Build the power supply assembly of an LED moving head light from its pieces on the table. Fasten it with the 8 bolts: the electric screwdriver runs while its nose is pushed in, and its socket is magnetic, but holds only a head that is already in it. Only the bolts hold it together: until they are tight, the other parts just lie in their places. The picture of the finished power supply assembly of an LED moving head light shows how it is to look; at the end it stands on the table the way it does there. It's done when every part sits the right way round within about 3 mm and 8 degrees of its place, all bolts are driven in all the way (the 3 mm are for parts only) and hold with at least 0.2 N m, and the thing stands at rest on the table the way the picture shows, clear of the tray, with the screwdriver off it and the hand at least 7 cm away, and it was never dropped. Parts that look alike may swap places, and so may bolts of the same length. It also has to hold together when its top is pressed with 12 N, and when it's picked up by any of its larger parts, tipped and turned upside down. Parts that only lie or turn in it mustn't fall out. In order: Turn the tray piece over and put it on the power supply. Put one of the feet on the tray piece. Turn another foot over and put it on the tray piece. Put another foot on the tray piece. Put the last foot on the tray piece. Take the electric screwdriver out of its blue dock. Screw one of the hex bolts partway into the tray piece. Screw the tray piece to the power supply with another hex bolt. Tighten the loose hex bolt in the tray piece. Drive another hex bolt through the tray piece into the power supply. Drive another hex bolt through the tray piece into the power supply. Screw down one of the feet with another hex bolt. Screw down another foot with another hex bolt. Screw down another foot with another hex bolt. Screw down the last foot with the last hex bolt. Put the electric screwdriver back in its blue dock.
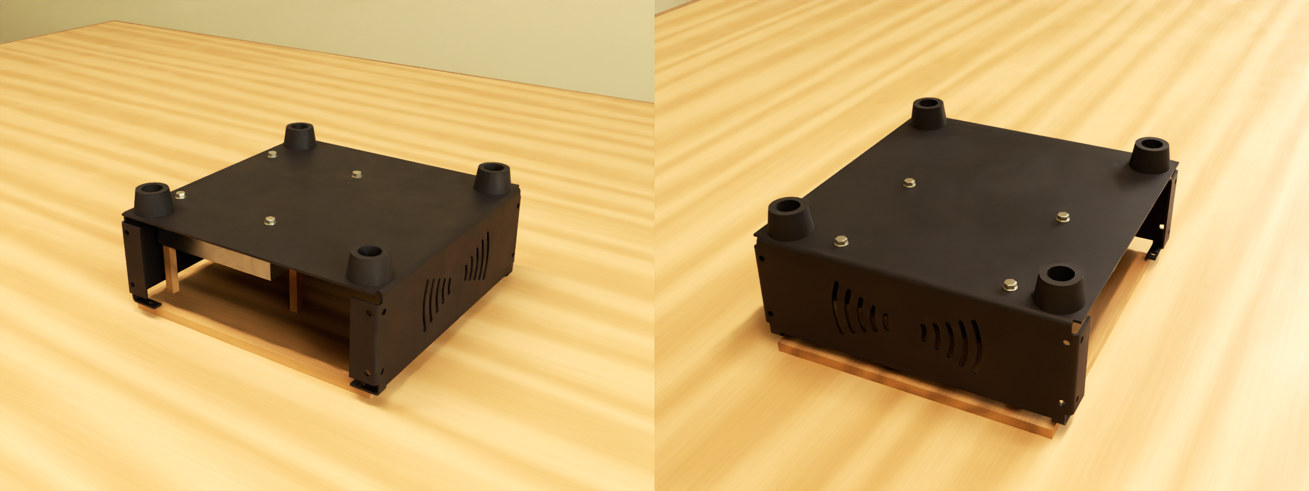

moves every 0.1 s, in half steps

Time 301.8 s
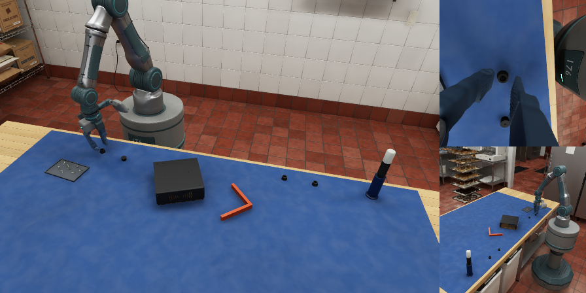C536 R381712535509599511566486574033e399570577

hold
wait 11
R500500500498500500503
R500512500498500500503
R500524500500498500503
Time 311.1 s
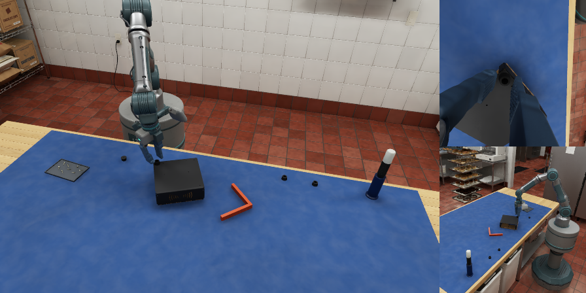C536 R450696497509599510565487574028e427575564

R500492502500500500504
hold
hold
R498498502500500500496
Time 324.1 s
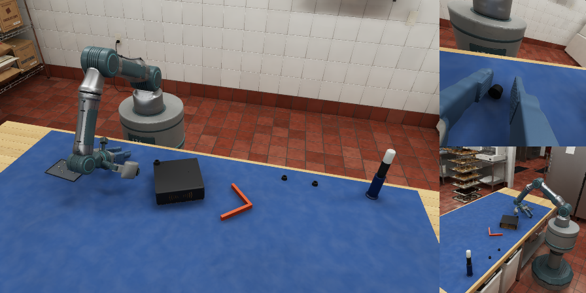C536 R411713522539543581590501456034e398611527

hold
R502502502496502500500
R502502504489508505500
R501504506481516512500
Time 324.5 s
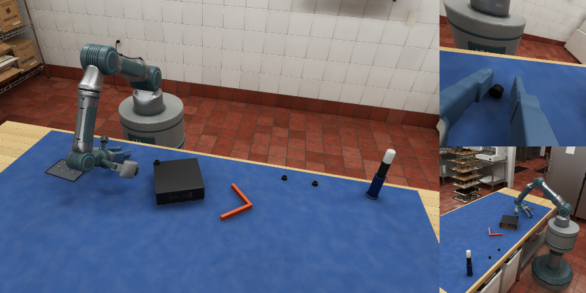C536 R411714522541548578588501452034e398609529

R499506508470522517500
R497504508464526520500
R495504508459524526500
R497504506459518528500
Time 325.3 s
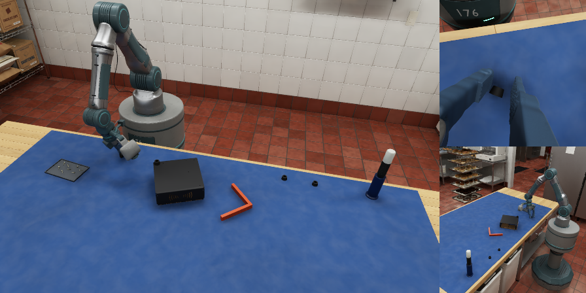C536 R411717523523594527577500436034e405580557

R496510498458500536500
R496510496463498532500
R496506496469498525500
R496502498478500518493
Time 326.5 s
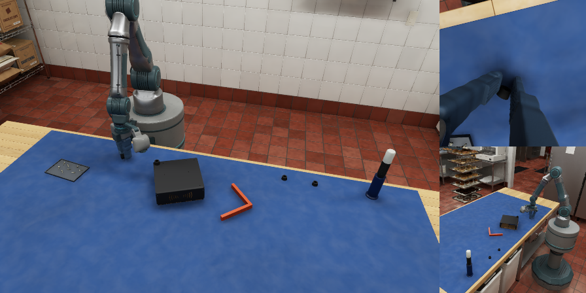C536 R409719523500600500577500436019e413572569

hold
hold
R500498500500500500504
hold
hold
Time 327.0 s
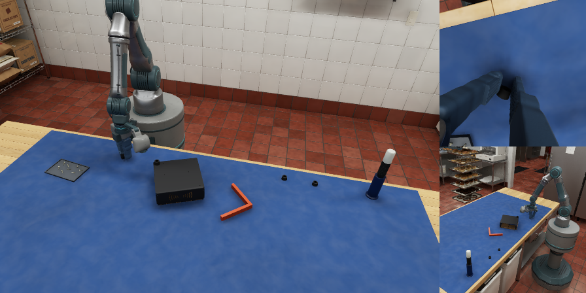C536 R410719522500600500577500436019e413572569

R500498502
hold
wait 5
R500496502507500495500
R502492504515500487500
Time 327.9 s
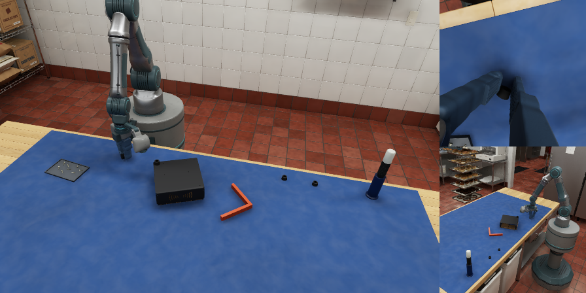C536 R410719523501600501577500436019e413572569

R502490504524500478500
R503488506533500471500
R504486504539500468500
R504486504542500466500
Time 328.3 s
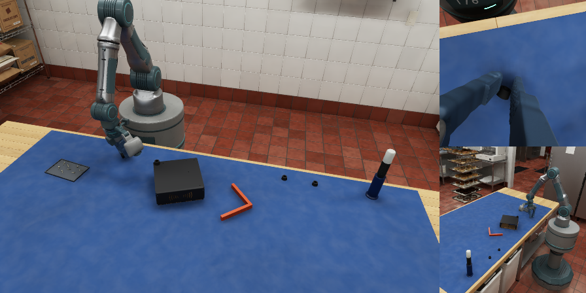C536 R410717523519595524577500436019e407577561

R502488504542500464500
R502490504542500464500
R502492502542500464500
R502494502542500466500
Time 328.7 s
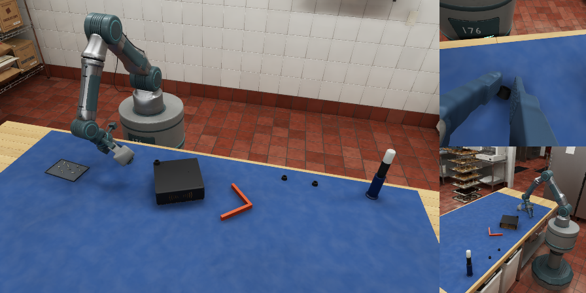C536 R410715524542576550577500436019e398589546

R500496502539500468500
R500496502537500470500
R500496504531500475500
R500498504524500480515
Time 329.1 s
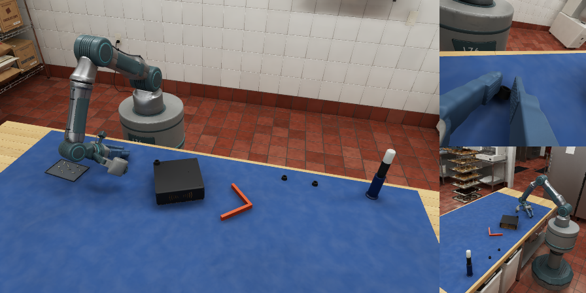C536 R410714524556550566577499436019e391605534

R502500504513500489503
R502502502504500496509
hold
R502500500500500500513
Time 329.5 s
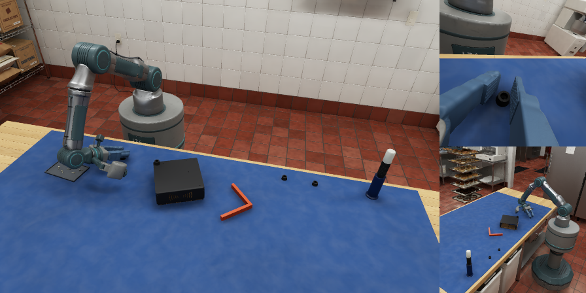C536 R410714524558543569577499436022e389609531

hold
R504498498
hold
hold
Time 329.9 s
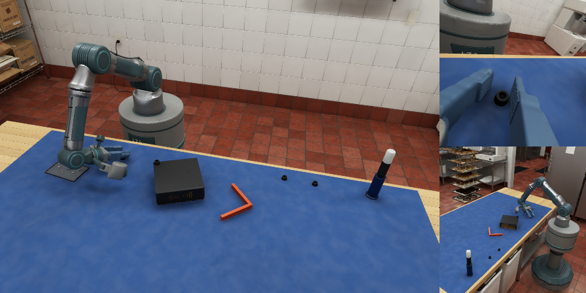C536 R411714523558543569577499436034e390610531

hold
hold
R502498502
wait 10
R500498502493500505500
R500498500487500513500
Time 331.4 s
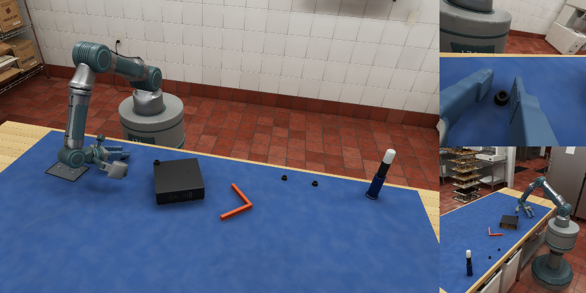C536 R410715523557546568577499436034e390608531

R502496500476500522500
R502496500465500529500
R500496500460500534500
R500498498458502536500
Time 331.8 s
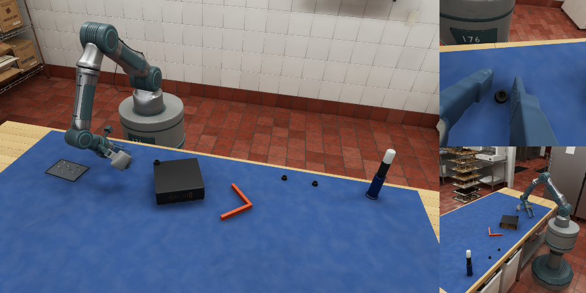C536 R410714523544572553577500436034e396594542

R499500494456502534500
R495500493455502530503
R491502491453504527503
R489502489451504525496
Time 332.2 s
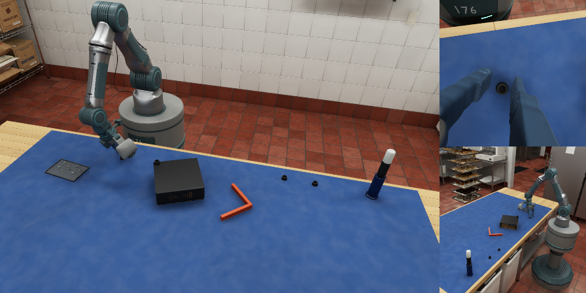C536 R409715521527593524575495435035e403579557

R489500489451504525500
R491502491453502523500
R493504493462502520500
R495510493475502514496
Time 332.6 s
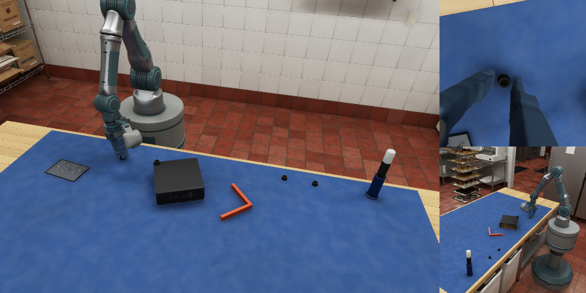C536 R408716519512599494576487436026e408572571

R494510497485502507500
R494508501
R496502504
R500500504500500500488
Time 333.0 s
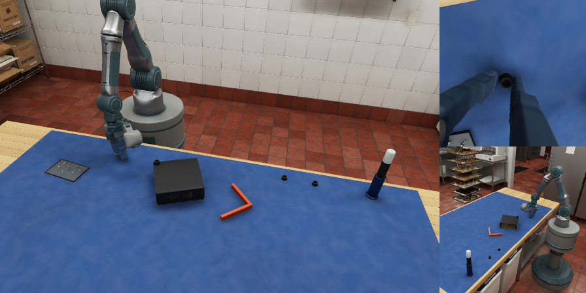C536 R407718519511599490576485436019e408571571

hold
hold
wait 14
R502496502
R506478501500498500500
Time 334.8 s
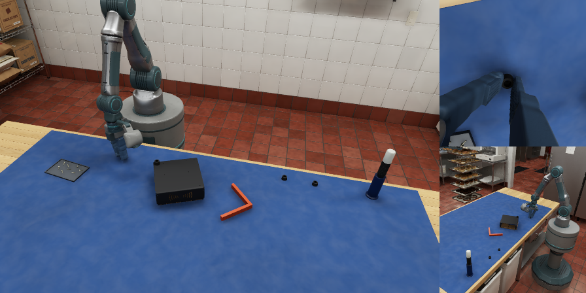C536 R407718519511599490576485436017e408571571

R514458499500492500500
R535442495500484500500
R557434492500476500500
R569428489500468500500
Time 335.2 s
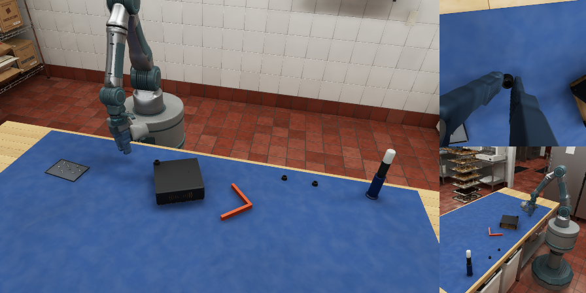C536 R414707517511599491582486445017e413568580

R575428489500466498500
R582440488500462498500
R588454485500458498500
R596472484500456498500
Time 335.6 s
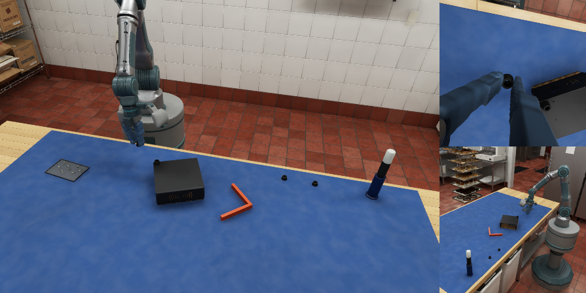C536 R431694514513599494594486470017e418566587

R600484486500456498500
R602492486502454498500
R602496484500454498500
R600502482500454496500
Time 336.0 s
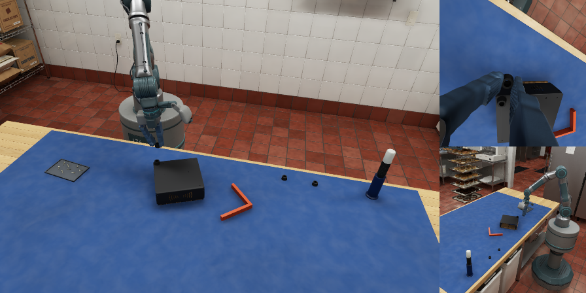C536 R452692510513599499599487502017e425568581

R596506482500454496500
R594510481500454498500
R594514483500456498500
R590516485500458498500
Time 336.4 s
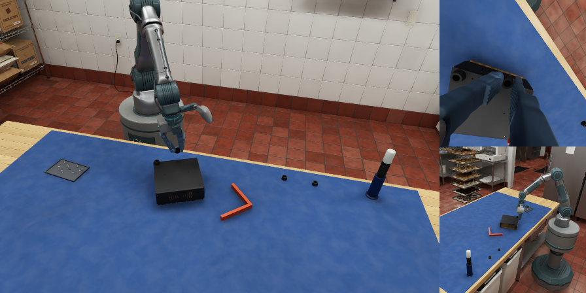C536 R473694506512599504593487535017e434572572

R578518488500462498500
R559516492500472498500
R539512496500482498500
R518506498
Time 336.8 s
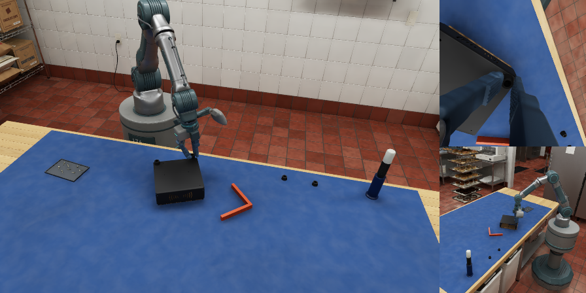C536 R486698503511599507583487554017e442578565

R504502500498498498500
hold
R500496502
hold
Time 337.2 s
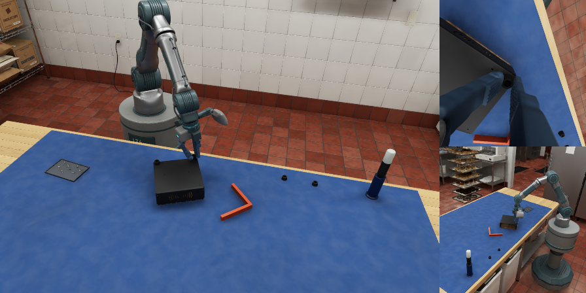C536 R487699503512599507583487555017e442578565

hold
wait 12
R498500502
R498506504
R498510504
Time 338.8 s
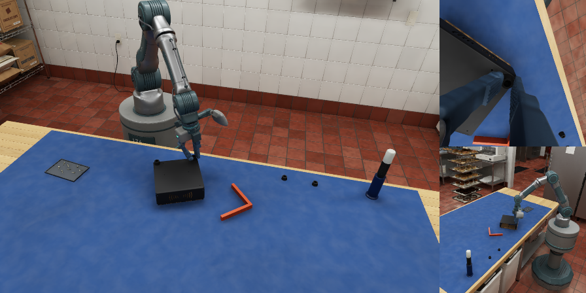C536 R487700503512599507583487555017e443578565

R499508506
R499504506
R500502504
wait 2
R500502504500500500506
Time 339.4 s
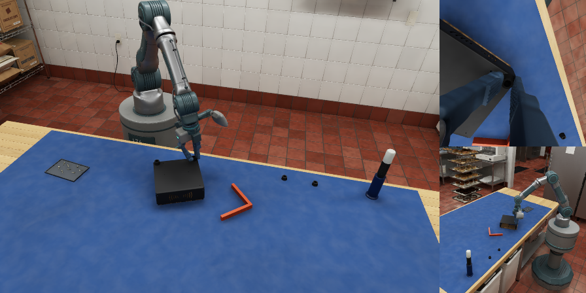C536 R487701504512599507583487555017e443578565

hold
hold
hold
R498496502500500500504
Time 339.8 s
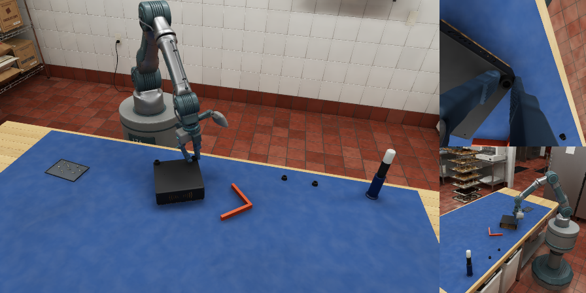C536 R487701504512599507583487555027e443578564

R500496502
R502490504
R502480504
R500472504500500500503
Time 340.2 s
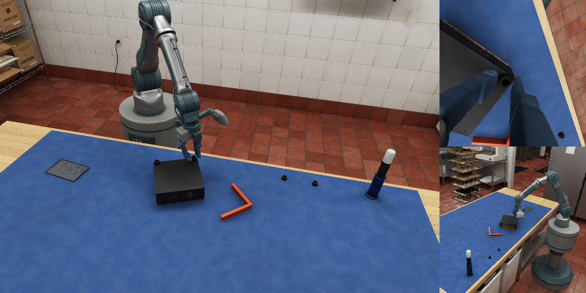C536 R488699504511599507583487555031e443578565

R498474502
R498482502
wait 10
R498496502
hold
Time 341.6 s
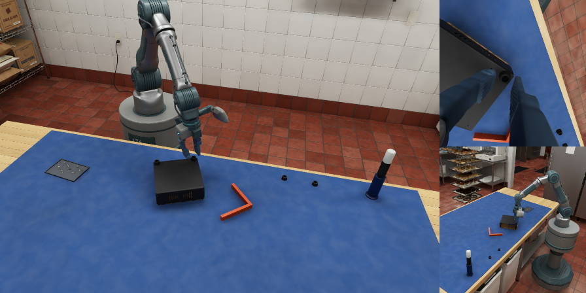C536 R487696504511599507583487555030e442577567

hold
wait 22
R500490502
R500478502
R500472502
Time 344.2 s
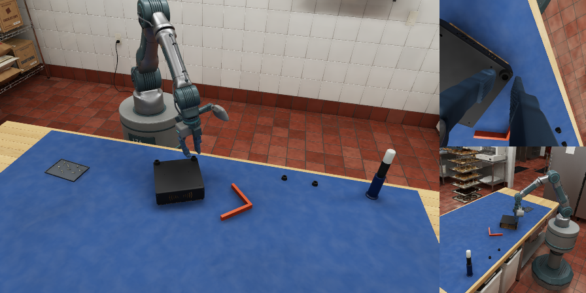C536 R488693504511599507583487555030e442576568

R500474502
R500484502
R498492502
hold
hold
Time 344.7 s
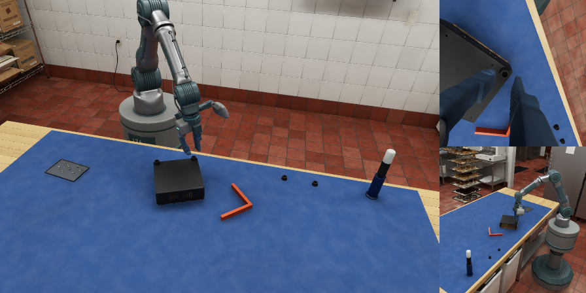C536 R488691504511599507583487555030e441575569

hold
hold
B500508500
B500521500
B500537500
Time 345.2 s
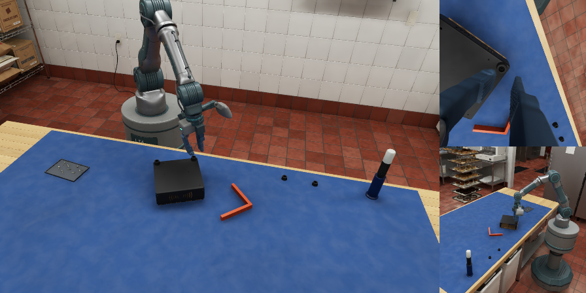C536 R493691503512599507583486555030e445575568

B500548500
B501555500
B501555499
B500549499
